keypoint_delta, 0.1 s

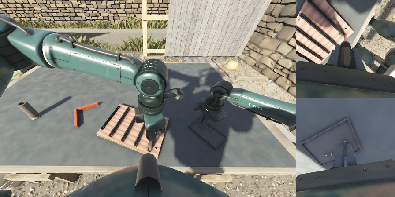R 281 475 333, 0 100 0, -42 0 91, 9. L 10 333 198, 1 100 0, 20 0 -98, 30. Base. Head 0 43. Camera 509, 0 68 73, 100 0 0

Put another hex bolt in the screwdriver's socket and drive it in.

R500511500502500496498500504 L500499500494500529506500470 B500500500 E499500
